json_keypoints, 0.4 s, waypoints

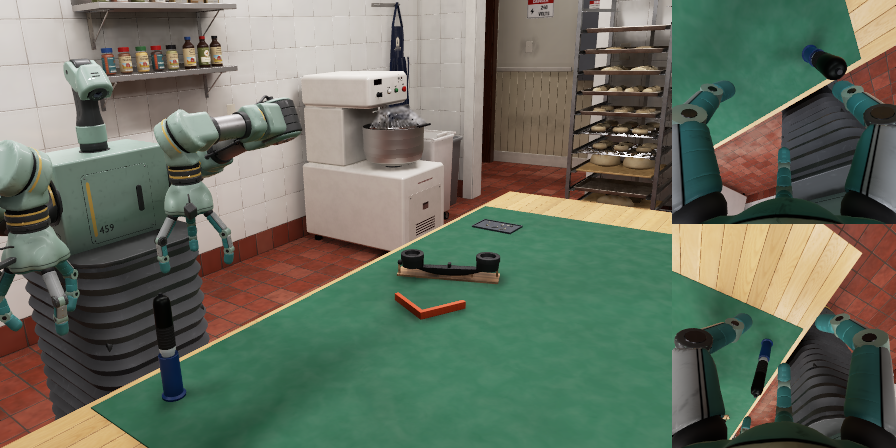R 439 -331 269, 0 1 -100, -100 6 0, 80, tips 0 -48 147, 41 24 146, -42 24 146. L 418 -31 274, 0 0 -100, -6 -100 0, 118, tips 0 67 147, 58 -34 147, -58 -33 147. Base. Camera 1360 -668 671, -64 71 -30, 75 65 -5
{"right": {"points": [439.2, -331.2, 388.7, 488.7, -333.3, 268.5, 388.9, -327.7, 268.9], "thumb": [0.0, -48.4, 146.7], "index": [41.0, 24.2, 146.1], "middle": [-41.6, 24.1, 146.0]}, "left": {"points": [417.5, -31.2, 394.5, 414.0, -99.7, 274.2, 421.7, 38.2, 274.8], "thumb": [0.0, 66.8, 146.8], "index": [58.1, -33.9, 147.0], "middle": [-58.1, -33.4, 146.9]}, "base": [0.0, 0.0, 0.000]}

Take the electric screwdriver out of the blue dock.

{"right": {"points": [438.7, -329.1, 389.5, 488.6, -332.0, 269.5, 388.6, -326.2, 269.6], "thumb": [0.0, -48.7, 146.7], "index": [40.7, 24.0, 146.1], "middle": [-41.9, 24.3, 146.1]}, "left": {"points": [417.3, -30.5, 394.6, 413.8, -99.0, 274.4, 421.5, 38.8, 274.8], "thumb": [0.0, 66.7, 146.9], "index": [58.5, -34.0, 147.0], "middle": [-58.0, -33.2, 147.0]}, "base": [0.0, -60.7, 0.000]}
